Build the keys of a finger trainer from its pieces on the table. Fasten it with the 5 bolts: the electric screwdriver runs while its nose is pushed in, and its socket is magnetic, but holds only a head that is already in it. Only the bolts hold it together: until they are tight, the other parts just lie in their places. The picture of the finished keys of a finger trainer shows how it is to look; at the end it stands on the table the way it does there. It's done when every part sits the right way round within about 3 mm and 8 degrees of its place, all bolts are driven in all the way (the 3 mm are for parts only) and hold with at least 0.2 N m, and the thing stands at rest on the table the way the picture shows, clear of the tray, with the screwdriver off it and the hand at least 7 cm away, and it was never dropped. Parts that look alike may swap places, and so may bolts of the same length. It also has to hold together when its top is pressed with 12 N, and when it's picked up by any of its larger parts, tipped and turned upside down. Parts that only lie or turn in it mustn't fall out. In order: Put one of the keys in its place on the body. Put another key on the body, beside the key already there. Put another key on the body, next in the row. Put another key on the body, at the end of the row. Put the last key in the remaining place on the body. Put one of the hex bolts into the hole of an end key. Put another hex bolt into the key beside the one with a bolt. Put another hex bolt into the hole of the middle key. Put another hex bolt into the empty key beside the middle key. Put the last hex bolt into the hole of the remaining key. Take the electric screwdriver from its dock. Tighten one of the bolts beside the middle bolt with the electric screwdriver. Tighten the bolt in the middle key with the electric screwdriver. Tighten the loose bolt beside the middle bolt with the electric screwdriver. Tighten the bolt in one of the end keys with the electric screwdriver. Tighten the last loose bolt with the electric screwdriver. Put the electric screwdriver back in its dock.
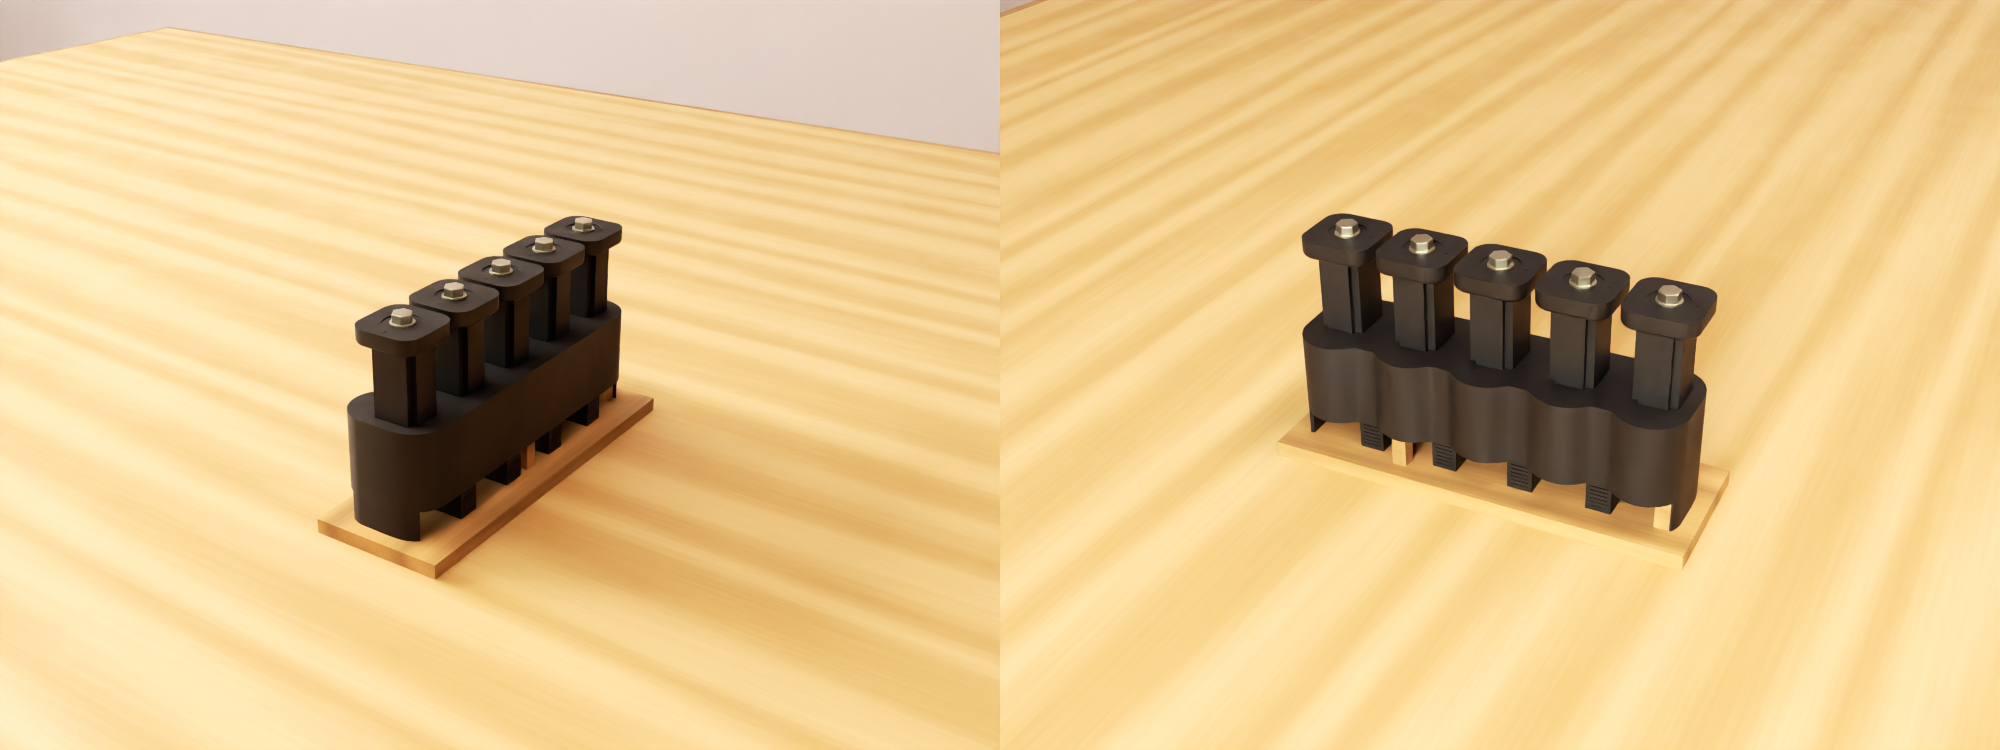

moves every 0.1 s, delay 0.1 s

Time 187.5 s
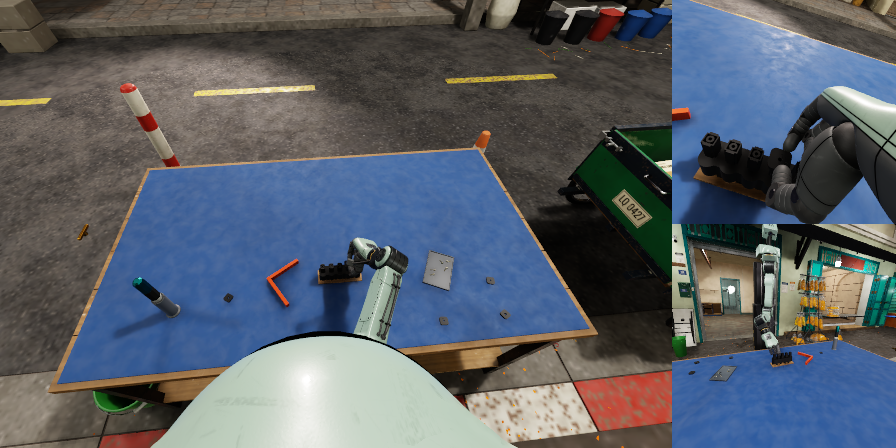C553 R510723376464593496498504600010t522535629i524576630m508554577r486551569e506664267

Rt500499500i500501500
hold
Rt501498500i500502500
Ri499503500m500499505r500498504
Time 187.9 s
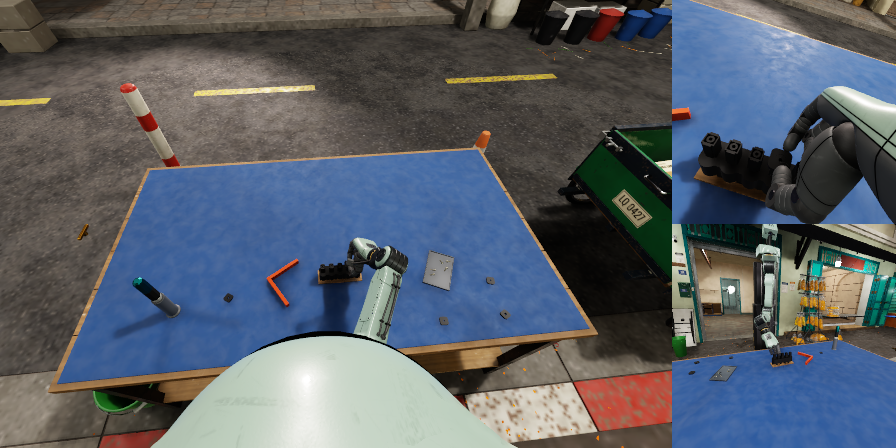C553 R510723376464593496498504600012t522534629i524577630m508554577r486551569e506664267

Rm500500507r500499506
Ri500502500m500500507r500499507
Rm500500507r500499506
Rr500499505
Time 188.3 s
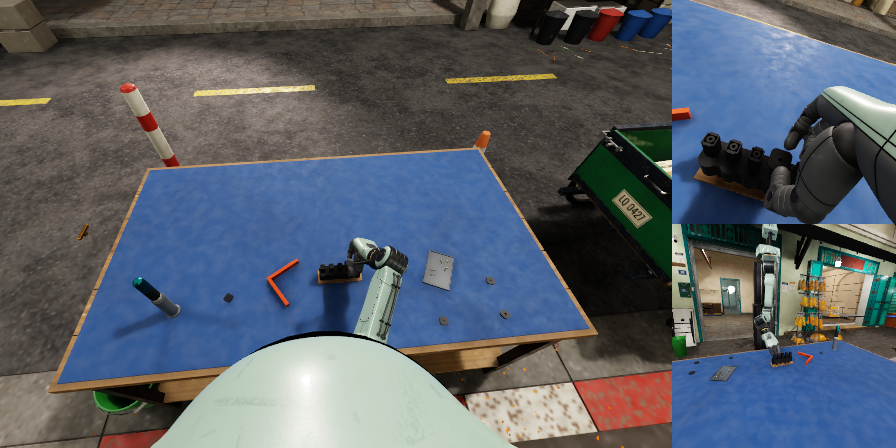C553 R510723376464593496498504600014t522533629i523580630m508553585r486549576e506664267

Rm499500504
hold
Rm500500501r500500501
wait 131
Rt500498500i500502500
R500499500t500497500i499503500
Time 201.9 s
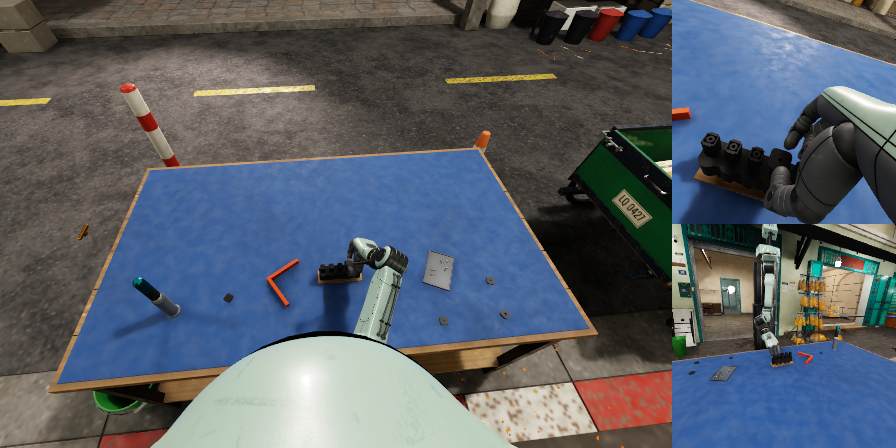C553 R510723376464593496498504600014t522533629i523580631m508553589r486549580e506664267

R500497500t500498500i500502500
R500494500t500496500i499504500
R500492500t500497500
R500488500
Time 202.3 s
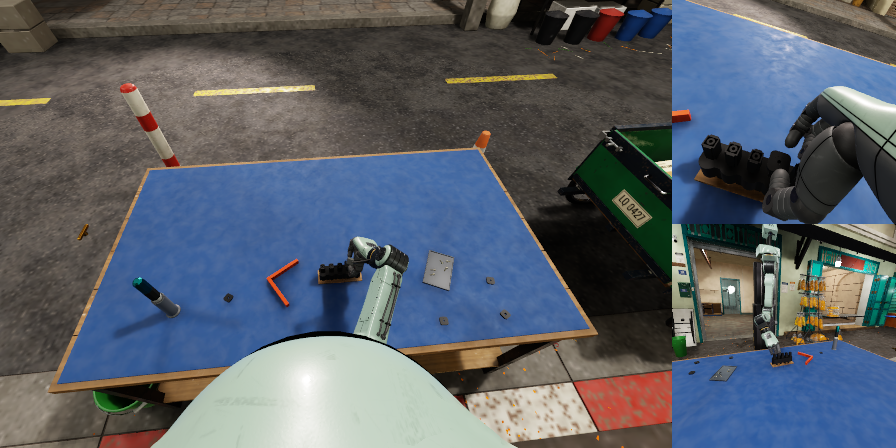C553 R510721376464593496498504600020t522529629i523584631m508553589r486549580e506664267

R499485499
R493484498500497500500
R484484496500494500500
R471486493500491500500
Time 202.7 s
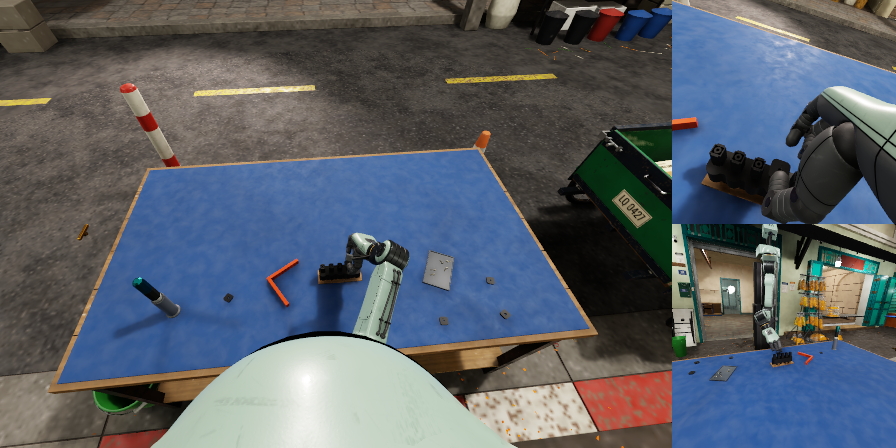C553 R508714375465593495495504600022t522527629i522585631m508553589r486549580e506664266

R460488491500488501500
R452490490500486501500
R448493490500485501500
R447495490501484501500
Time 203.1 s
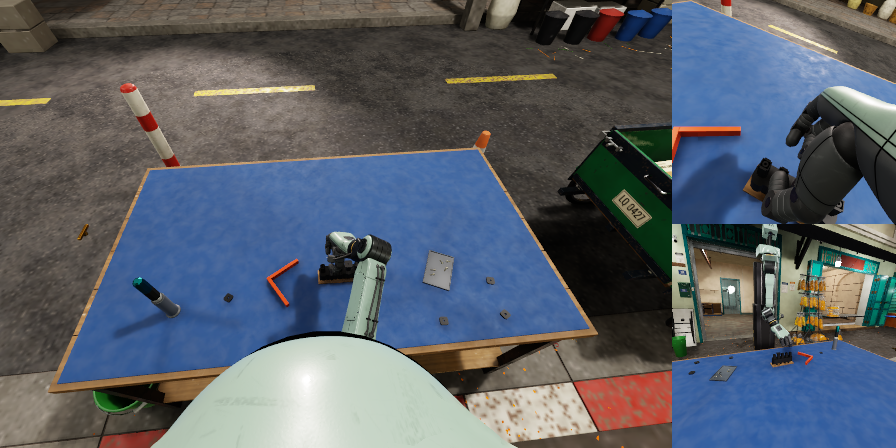C553 R489709370466593489477503597022t522527629i522585631m508553589r486549580e502665265

R447497489501484501500
R447498489500484501500
R448498489500484501500
R449499489501484501500
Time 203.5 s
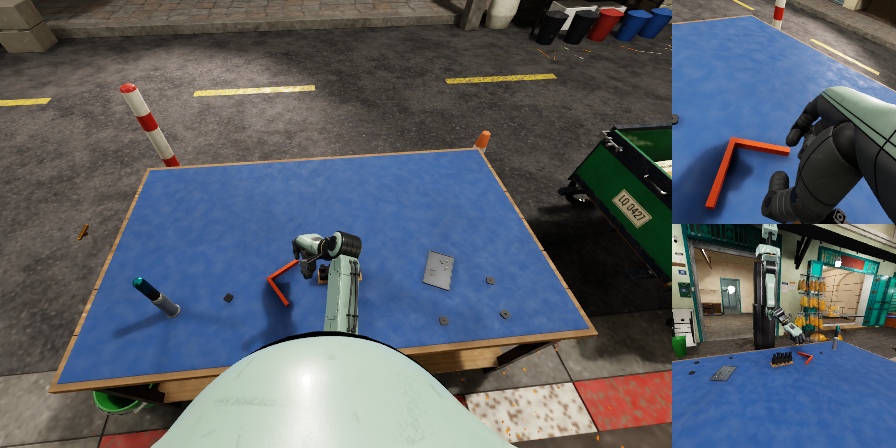C553 R466708365470594481454503589022t522527629i522585631m508553589r486549580e499665265

R449501489501484501500
R448502489501484501500
R447503489500484501500
R446505489500484501500
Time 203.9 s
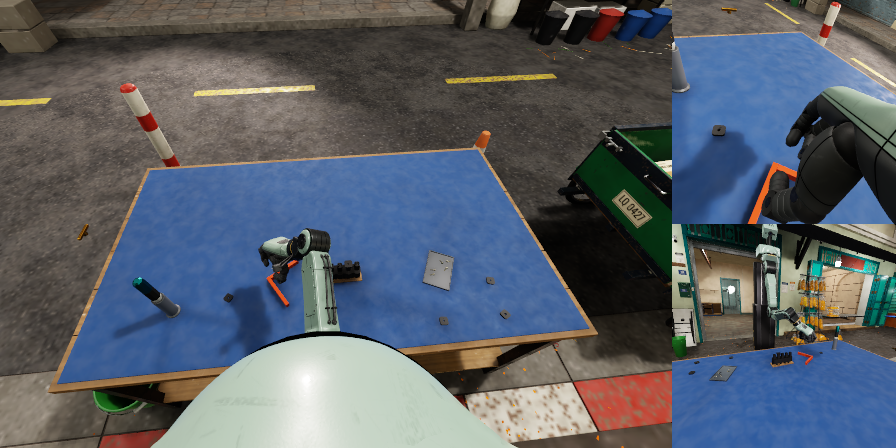C553 R443708359475594476433502575022t522527629i522585631m508553589r486549580e494664268

R446505489501484502500
R448506489501485502500
R452508490501486501500
R460510490501488501500
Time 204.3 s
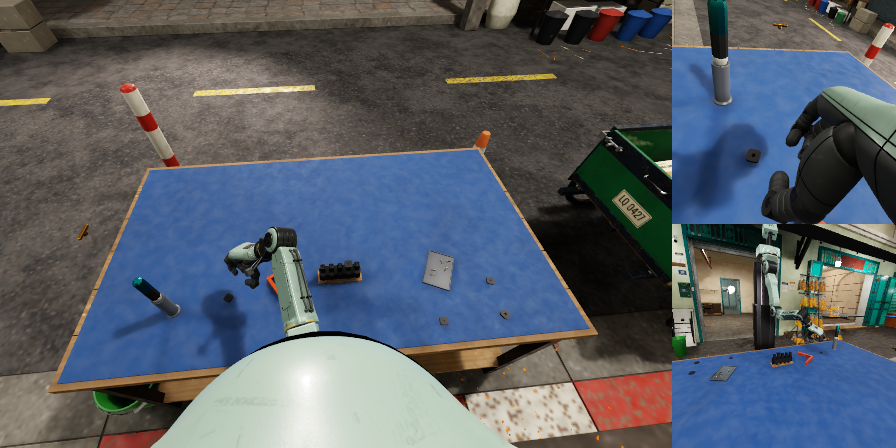C553 R417712353482594471416501554022t522527629i522585631m508553589r486549580e485661277

R470510492501491501500
R481509495500495501500
R491508497500497501500
R497505499
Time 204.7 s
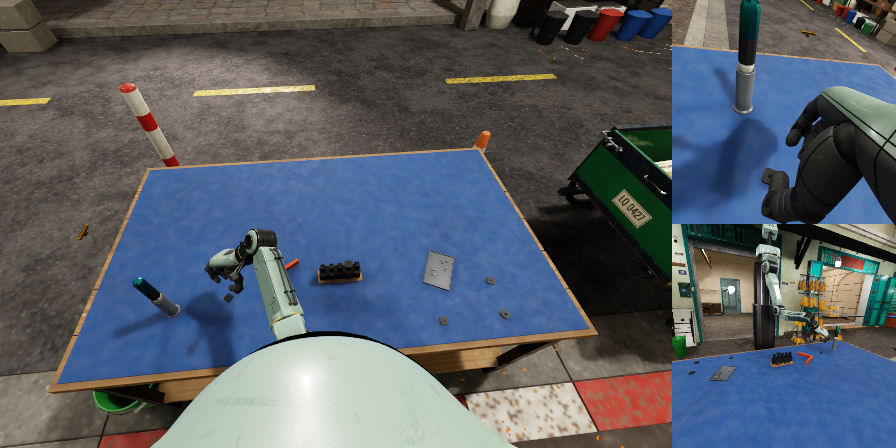C553 R408716350485594469411500545022t522527629i522585631m508553589r486549580e481659280

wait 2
R500500500
hold
R500502500
R500508500e500508500
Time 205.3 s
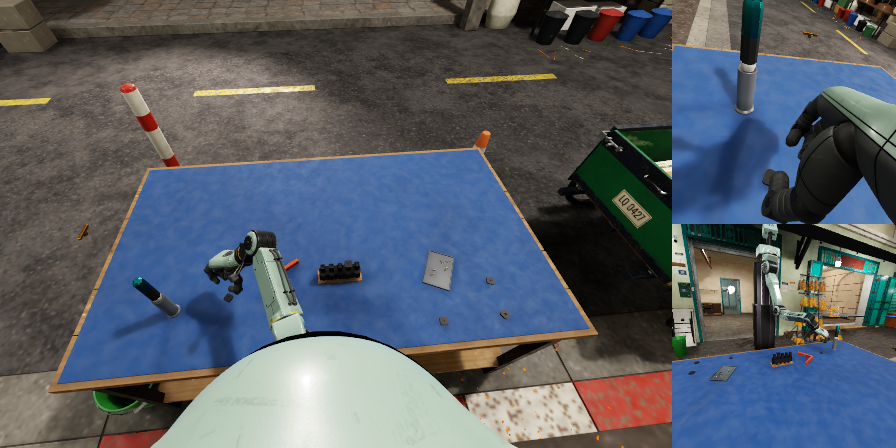C553 R408716350484594469411500545022t522527629i522585631m508553589r486549580e481659280

R500516500e500518500
R500523500e500525499
R500526500e500527500
R500527500e500529500
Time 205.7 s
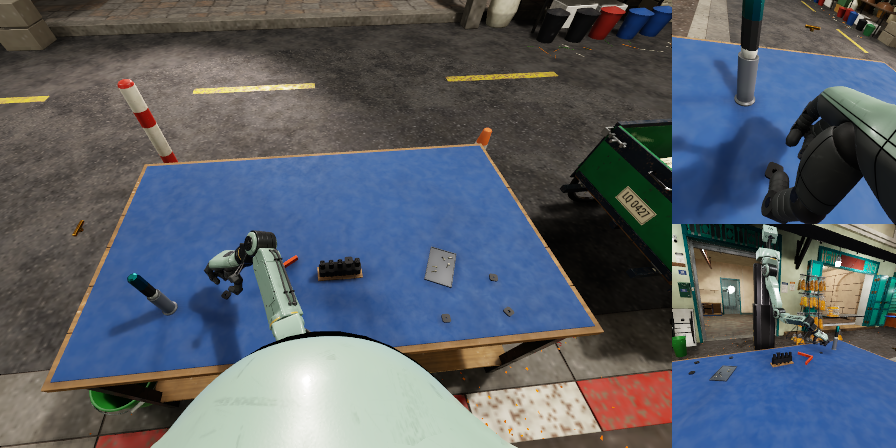C553 R408717350484594469411500545022t522527629i522585631m508553589r486549580e481658280

R500526500e500530500
R500522500e500528500
R500515500e500523500
R500507501
